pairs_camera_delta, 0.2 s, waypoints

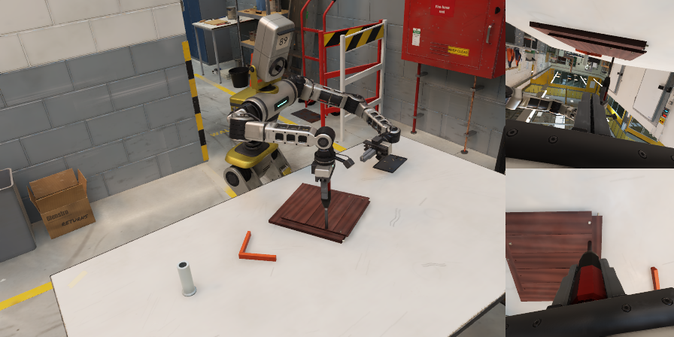R 253 82 1457, 10 87 49, -34 49 -80, 32. L 461 -42 1748, -73 51 -46, 65 31 -69, 2. Base. Camera 982, -11 -87 -49

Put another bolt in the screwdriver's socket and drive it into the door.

R: position x=+0 y=-1 z=-1 rotation rx=+0.0 ry=+0.2 rz=-0.2 grip=-32 | L: position x=+0 y=+0 z=+0 grip=-1
